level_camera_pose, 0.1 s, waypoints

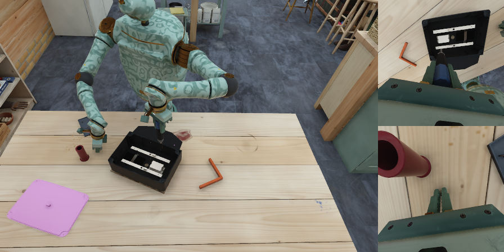R -453 1067 730, -24 97 -5, -21 0 98, 6. L -92 763 641, 0 100 0, -73 0 68, 27. Base. Camera 1083, 3 76 65, 100 -4 0
R387767432476597495479500598006 L477691410500600500427500568027 B500500500

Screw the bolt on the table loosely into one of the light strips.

R387763432475597495479500598004 L477691410500600500427500568000
